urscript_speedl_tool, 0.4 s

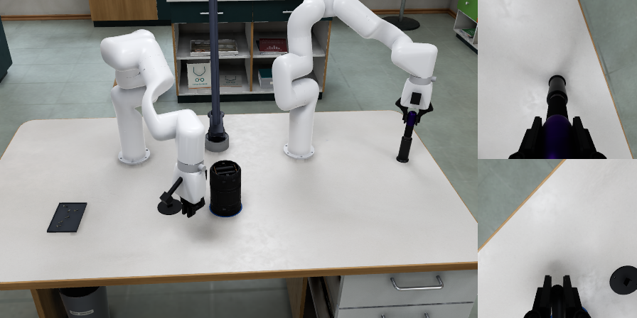R -146 968 1185, -7 100 -3, -76 -4 64, 13. L 652 928 1674, 0 100 0, 93 0 -36, 35. Camera 1119, 0 56 83, 100 0 0

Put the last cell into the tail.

speedl(in_tool([-0.163, 0.058, -0.136, -0.10, 0.19, 0.62]), a=5) # right
rq_move(255) # right
speedl(in_tool([0.000, 0.000, 0.000, 0.00, 0.00, 0.00]), a=5) # left
rq_move(255) # left
